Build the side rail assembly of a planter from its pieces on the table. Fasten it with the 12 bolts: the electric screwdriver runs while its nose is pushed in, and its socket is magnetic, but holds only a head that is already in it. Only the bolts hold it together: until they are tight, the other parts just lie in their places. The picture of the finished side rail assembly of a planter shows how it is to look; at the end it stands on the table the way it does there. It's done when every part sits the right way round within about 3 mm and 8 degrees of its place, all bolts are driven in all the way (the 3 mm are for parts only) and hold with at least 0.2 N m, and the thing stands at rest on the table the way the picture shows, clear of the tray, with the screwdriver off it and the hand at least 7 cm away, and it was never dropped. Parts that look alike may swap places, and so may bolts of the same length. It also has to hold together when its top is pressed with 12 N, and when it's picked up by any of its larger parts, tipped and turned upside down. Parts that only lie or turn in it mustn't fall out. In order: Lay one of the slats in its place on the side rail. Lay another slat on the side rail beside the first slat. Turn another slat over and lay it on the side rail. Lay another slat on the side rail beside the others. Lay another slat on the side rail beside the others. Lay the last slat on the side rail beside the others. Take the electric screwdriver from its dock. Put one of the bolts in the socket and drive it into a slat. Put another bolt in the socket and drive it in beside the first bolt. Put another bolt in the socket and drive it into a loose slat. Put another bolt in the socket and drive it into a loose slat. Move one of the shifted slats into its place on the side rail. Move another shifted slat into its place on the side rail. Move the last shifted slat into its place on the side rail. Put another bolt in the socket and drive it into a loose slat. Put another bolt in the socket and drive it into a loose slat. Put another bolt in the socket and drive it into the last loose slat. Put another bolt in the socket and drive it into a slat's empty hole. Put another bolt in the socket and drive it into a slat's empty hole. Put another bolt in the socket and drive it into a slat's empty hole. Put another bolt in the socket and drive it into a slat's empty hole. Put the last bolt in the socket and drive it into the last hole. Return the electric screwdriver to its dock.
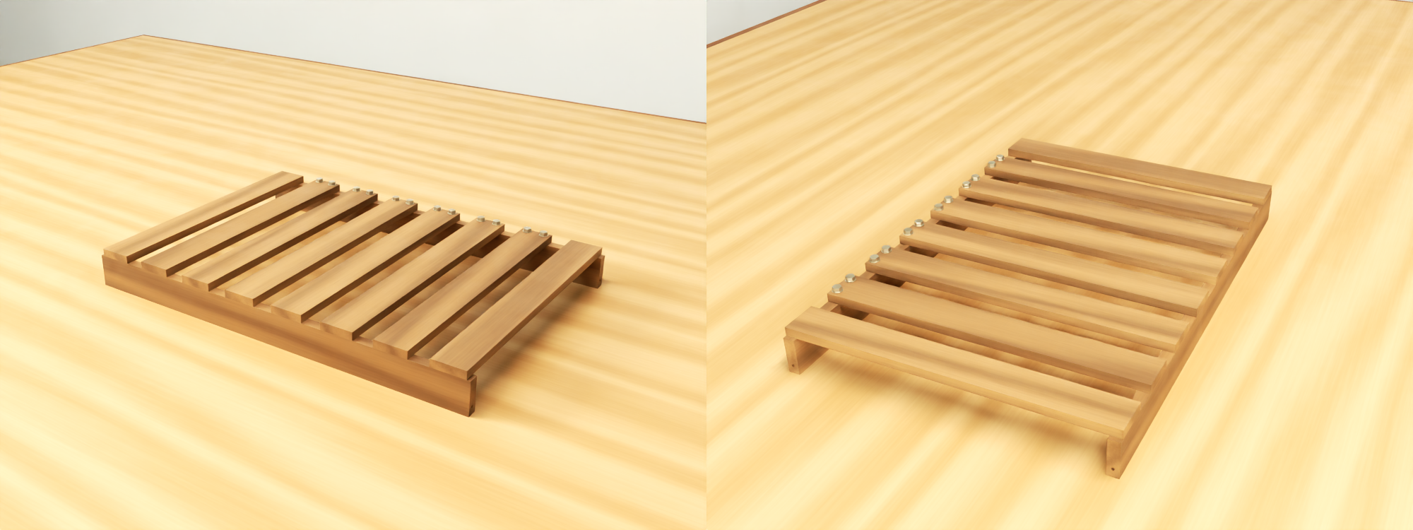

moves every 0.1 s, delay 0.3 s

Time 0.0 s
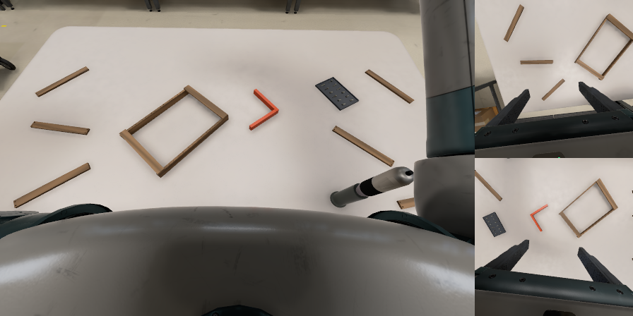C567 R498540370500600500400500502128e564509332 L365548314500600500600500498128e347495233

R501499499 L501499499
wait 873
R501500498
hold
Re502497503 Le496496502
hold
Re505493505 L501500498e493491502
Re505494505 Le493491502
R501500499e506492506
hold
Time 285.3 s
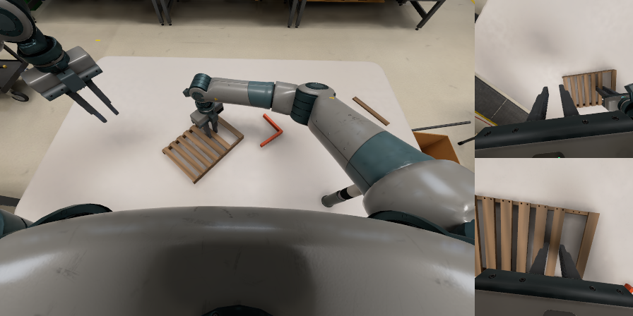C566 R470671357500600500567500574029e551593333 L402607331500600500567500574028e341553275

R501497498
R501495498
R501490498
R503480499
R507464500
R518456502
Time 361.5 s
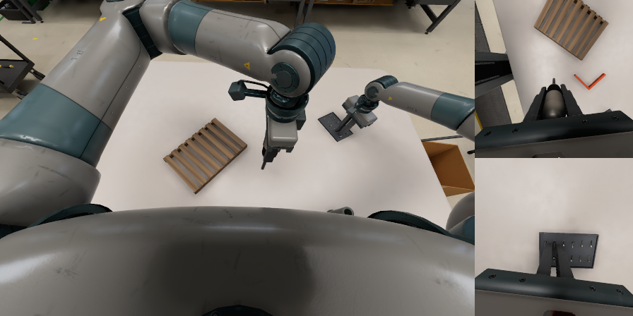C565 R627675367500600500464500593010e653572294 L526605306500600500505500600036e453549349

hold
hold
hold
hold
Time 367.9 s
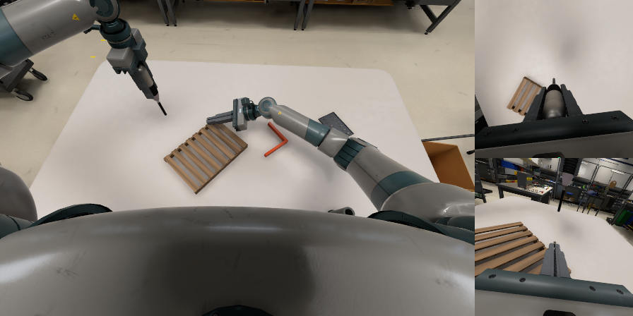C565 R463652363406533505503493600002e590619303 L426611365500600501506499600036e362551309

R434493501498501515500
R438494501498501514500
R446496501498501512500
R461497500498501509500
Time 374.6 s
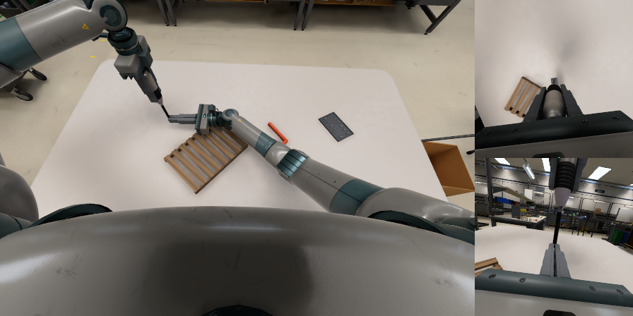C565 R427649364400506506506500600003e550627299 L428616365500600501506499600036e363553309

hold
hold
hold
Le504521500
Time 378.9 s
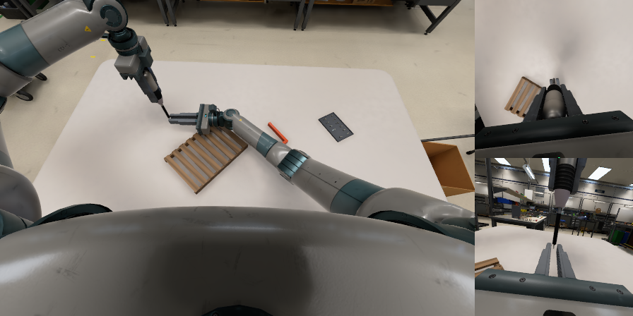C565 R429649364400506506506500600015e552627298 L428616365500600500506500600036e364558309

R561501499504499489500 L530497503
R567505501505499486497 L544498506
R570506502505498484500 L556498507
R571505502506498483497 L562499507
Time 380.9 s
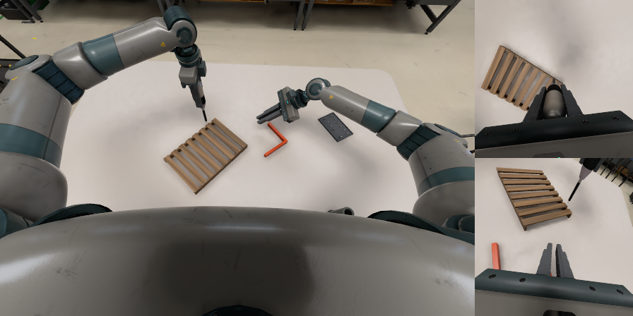C565 R531660373432573504483479596011e630597307 L468632375500600501505499600036e394571333

R573507503502494482500
R572505505502494482500
R571504505502494482500
R571504505502494482500
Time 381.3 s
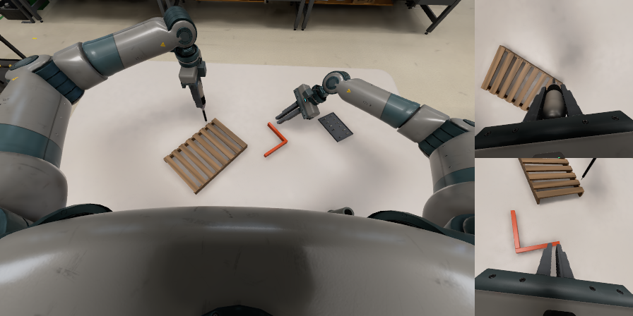C565 R557662374448586503473480594011e639588304 L468632375500600501505499600036e394571333

R570504503501494482500
R569504501501494482500
R568502500501493482500
R569502499501493483500
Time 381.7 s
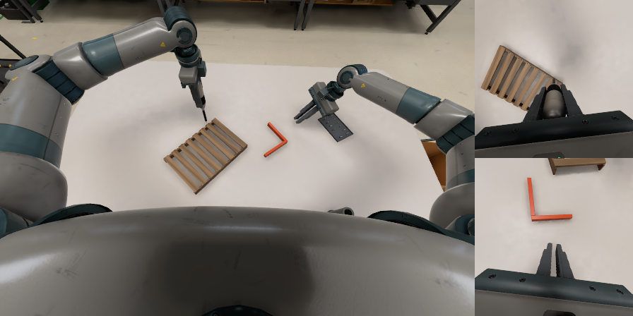C565 R577664376463593502464484592011e643584303 L468632375500600501505499600036e394571333

R570501501500493483500
R570501502500494483500
R565505502500494484500e502490502
R556510502500495486500
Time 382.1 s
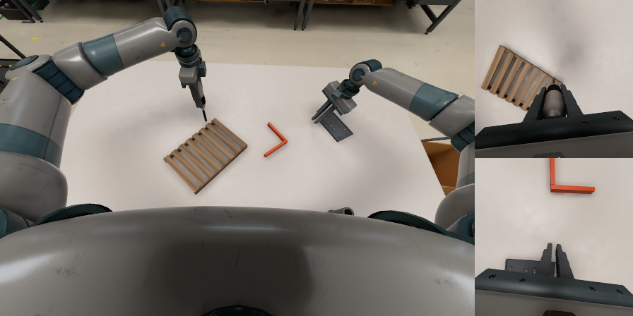C565 R598665377481598501455490589011e646579301 L468632375500600501505499600036e394571333

R538512501500496490500
R520511500500498494500
R507507500
hold
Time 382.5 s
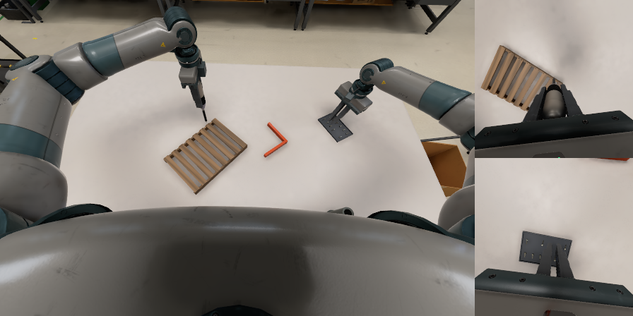C565 R619667378497600500449498586011e648576300 L468632375500600501505499600036e394571333

hold
hold
hold
hold
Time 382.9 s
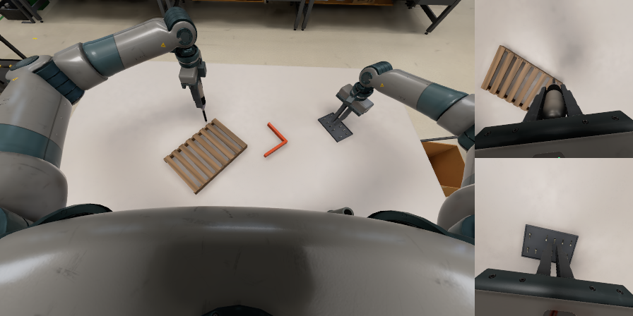C565 R622670378500600500448500585011e647576301 L468633375500600501505499600036e394571333

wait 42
L503500498
L507503498
L507507498
L505508498
L501508498
L500508498
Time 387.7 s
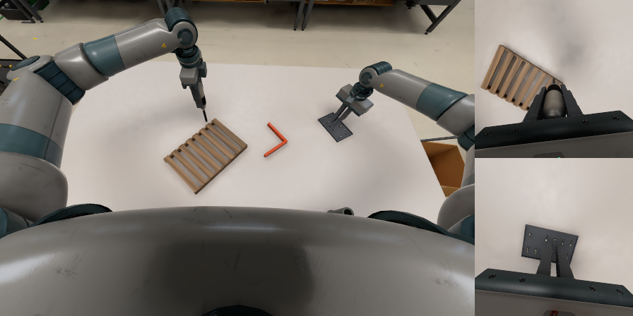C565 R622670378500600500448500585011e647577301 L469633375500600501505499600036e395572333

L499508498
L499506499
L499503499
hold
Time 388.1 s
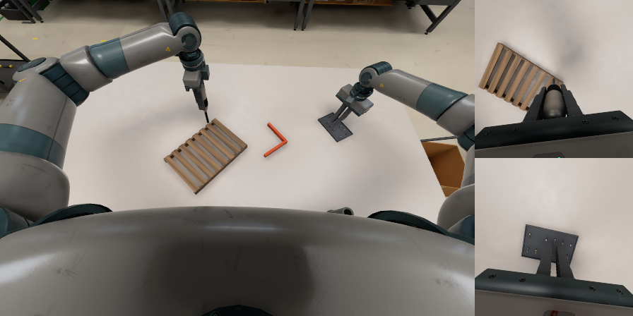C565 R622670378500600500448500585011e647577301 L470636375499600501505499600036e395573333

L499500498
L499502498
hold
hold
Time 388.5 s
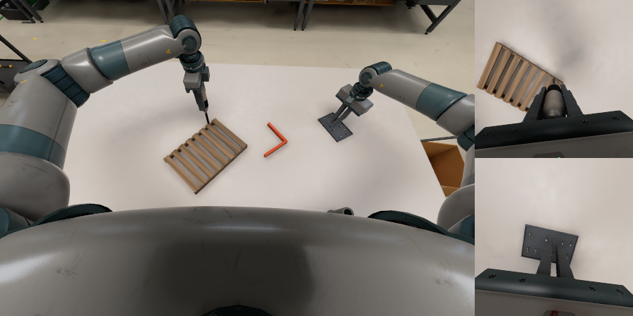C565 R622670378500600500448500585011e647577301 L470637375500600501505499600036e395574333

L499502499
hold
hold
hold
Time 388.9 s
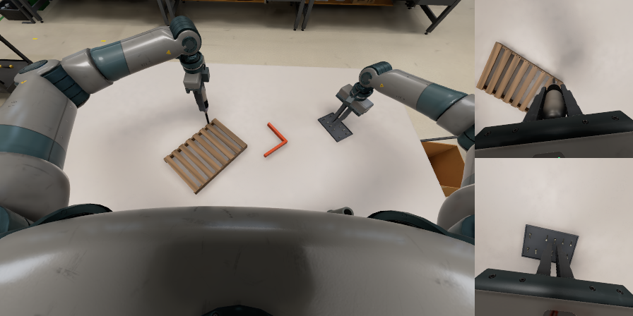C565 R622670378500600500448500585011e647577301 L470637375500600501505499600036e395574333

hold
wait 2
L499502499
L499503499
hold
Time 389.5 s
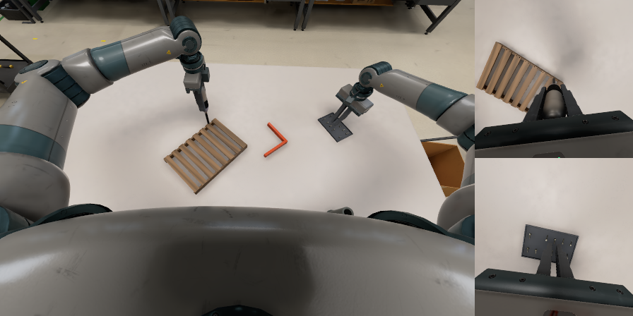C565 R622670378500600500448500585011e647577301 L470637375500600501505499600036e395574333

hold
hold
hold
L499503498
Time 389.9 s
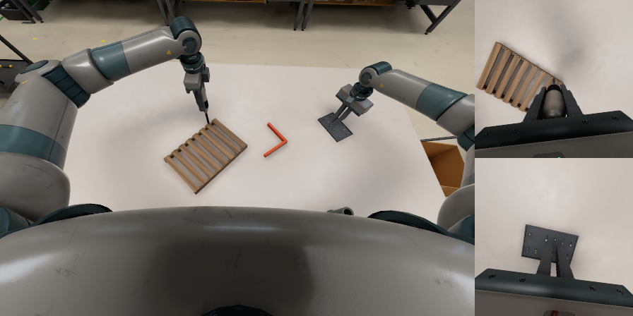C565 R622670378500600500448500585011e647577301 L470637375500600501505499600036e395574333

hold
hold
hold
hold
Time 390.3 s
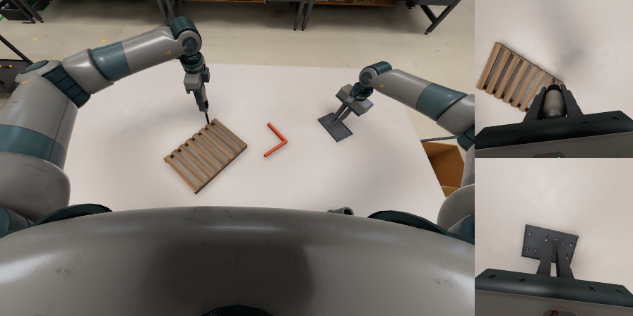C565 R622670378500600500448500585011e647577301 L470637375500600501505499600036e395574333

hold
L499503499
hold
hold
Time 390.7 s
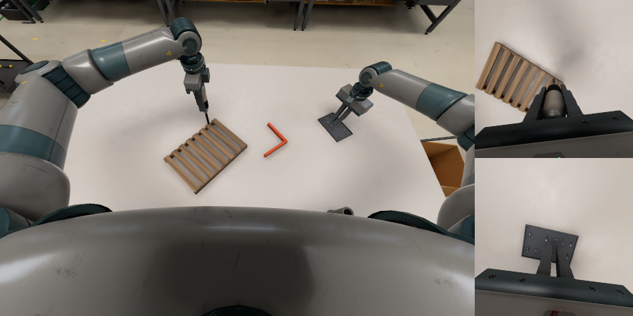C565 R622670378500600500448500585011e647577301 L470638375500600501505499600036e395574333

hold
hold
hold
hold
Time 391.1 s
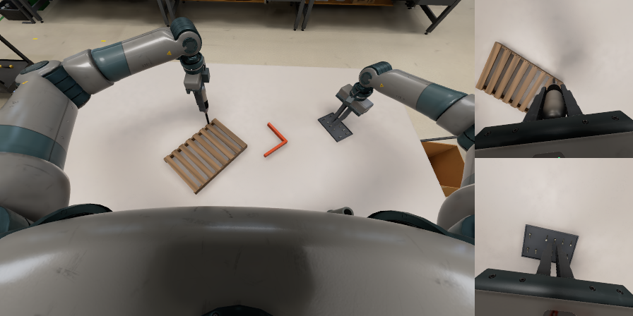C565 R622670378500600500448500585011e647577301 L470638375500600501505499600036e395574333

L499503498
hold
hold
hold
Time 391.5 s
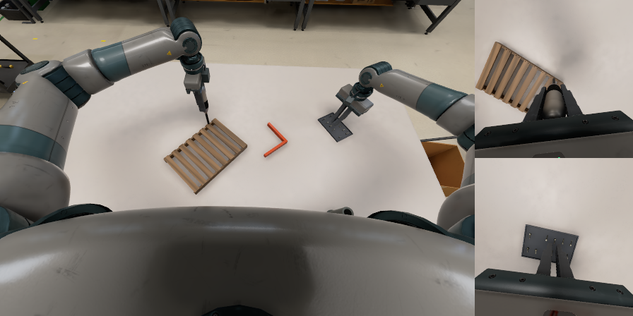C565 R622670378500600500448500585011e647577301 L470638375500600501505499600036e395574333

hold
hold
L499503499
hold
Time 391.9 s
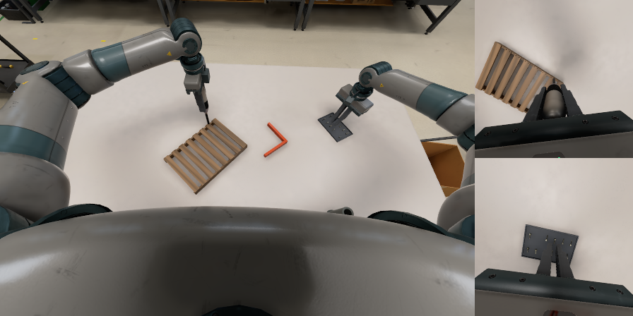C565 R622670378500600500448500585011e647577301 L470638375500600501505499600036e395575333

hold
hold
hold
hold
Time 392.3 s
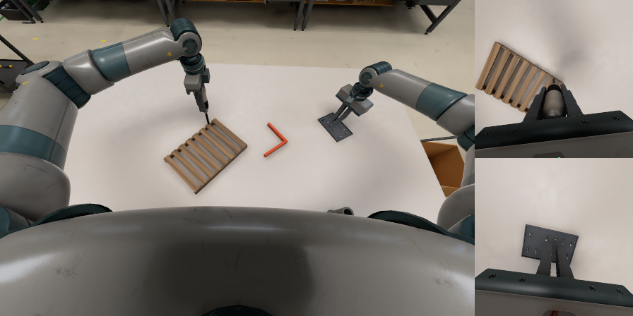C565 R622670378500600500448500585011e647577301 L470638375500600501505499600036e395575333

hold
hold
L499503498
hold
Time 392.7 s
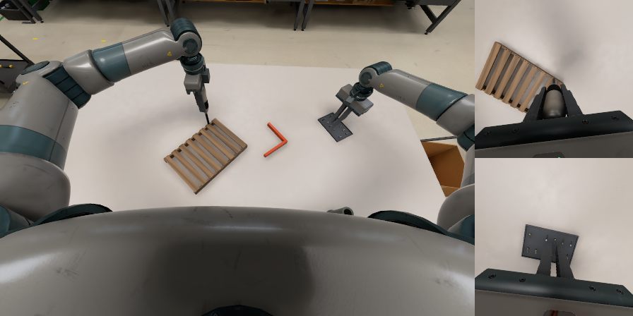C565 R622670378500600500448500585011e647577301 L470638375500600501505499600036e395575333

hold
hold
hold
hold
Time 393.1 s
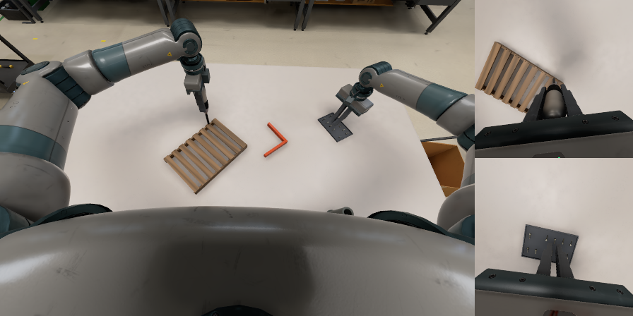C565 R622670378500600500448500585011e647577301 L470638375500600501505499600036e395575333

hold
hold
L499503499
hold
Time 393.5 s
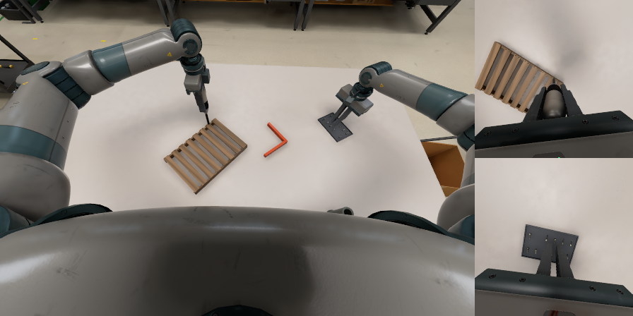C565 R622670378500600500448500585011e647577301 L470638375500600501505499600036e395575333

hold
hold
hold
hold
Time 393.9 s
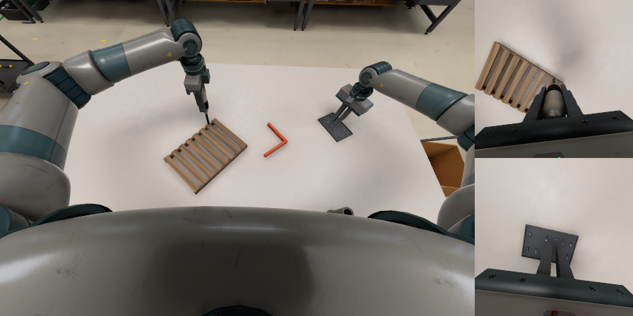C565 R622670378500600500448500585011e647577301 L470639375500600501505499600036e395575333

hold
hold
hold
L499503498
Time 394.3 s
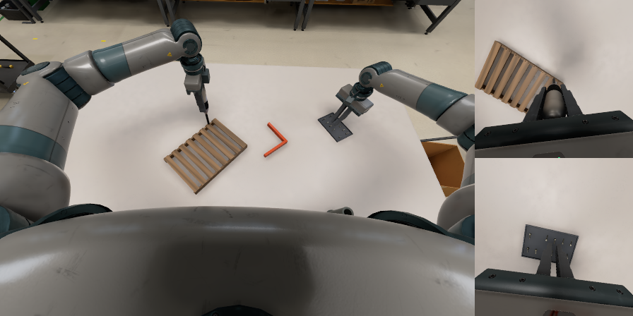C565 R622670378500600500448500585011e647577301 L470639375500600501505499600036e395575333

hold
R499500499
R498502499
R497504498
R497505498
R497506498
R498506499
